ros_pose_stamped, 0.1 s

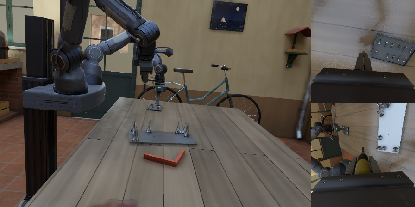R 423 -280 302, -2 71 -71, 17 -70 -70, 35. L 490 247 66, 0 -7 -100, -5 100 -7, 2. Base. Camera 482 -1251 415, 0 97 -23, 100 2 9
right_pose: {position: {x: 0.4234, y: -0.2803, z: 0.3018}, orientation: {x: -0.921, y: -0.080, z: -0.023, w: 0.381}}
right_gripper: {position: 0.0345}
left_pose: {position: {x: 0.4901, y: 0.2469, z: 0.0663}, orientation: {x: 0.025, y: -0.999, z: 0.037, w: 0.000}}
left_gripper: {position: 0.0017}
base: {forward: 0.0000, left: 0.0000, turn_left: 0.000}

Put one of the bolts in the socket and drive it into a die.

right_pose: {position: {x: 0.4235, y: -0.2805, z: 0.3021}, orientation: {x: -0.921, y: -0.080, z: -0.023, w: 0.381}}
right_gripper: {position: 0.0003}
left_pose: {position: {x: 0.4788, y: 0.1929, z: 0.0753}, orientation: {x: 0.143, y: -0.986, z: 0.082, w: 0.013}}
left_gripper: {position: 0.0000}
